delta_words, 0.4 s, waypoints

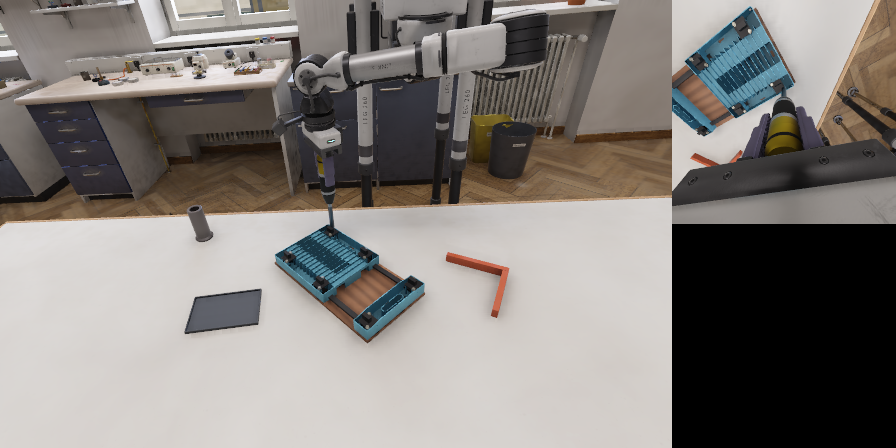R -55 391 732, 1 100 0, -41 1 91, 33. Base. Camera 573, -5 58 81, 100 8 0

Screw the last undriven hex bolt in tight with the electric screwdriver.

R right 1 down 5 away 1 cw 41 close 33 B500500500
